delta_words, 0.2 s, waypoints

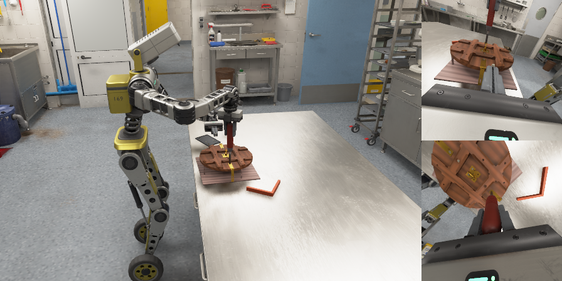R 85 678 1542, 0 100 0, 92 0 -40, 31. L 16 814 1841, 11 10 -99, -99 0 -11, 2. Base. Camera 926, -1 42 91, 100 1 0

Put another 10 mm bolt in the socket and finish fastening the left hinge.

R left 2 up 25 away 7 tipaway 0 close 31 L right 0 tipaway 0 close 2 B500500500
